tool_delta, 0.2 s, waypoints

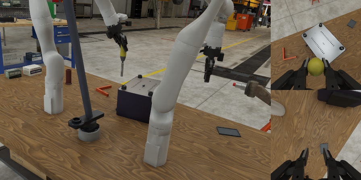R 374 311 1111, 1 100 0, 21 0 98, 41. L -43 249 1325, 43 87 26, 51 0 -86, 34. Camera 627, 3 35 94, 100 -10 0

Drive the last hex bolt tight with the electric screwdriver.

R550507509500501514500 L493449491500500500467
